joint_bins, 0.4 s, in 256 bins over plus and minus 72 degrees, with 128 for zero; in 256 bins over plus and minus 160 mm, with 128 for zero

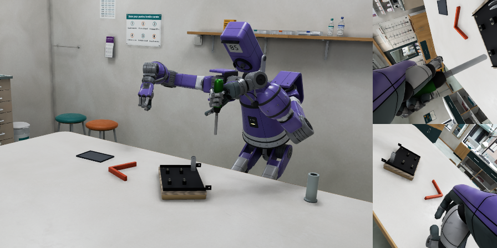R joints 124 82 -74 109 97 -67 -2, 499 -330 964, 0 1 -100, 87 49 1, 6, tips 18 32 106, 18 62 108, 7 43 74, -10 40 66. L joints 96 36 -27 101 52 -66 -70, 693 184 1085, 92 22 -33, -19 98 10, 0, tips 65 -95 79, 21 -31 72, 5 -28 60, -10 -25 54. Torso joints 310. Base. Camera 1763 924 1324, -76 -61 -23, -63 77 4

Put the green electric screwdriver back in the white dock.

128 128 128 128 128 128 128 15 128 128 128 128 128 128 128 128 128 128 128 128 116 148 141 141 133 126 134 0 128 128 128 128 128 128 128 128 128 128 128 128 128 128 128 128
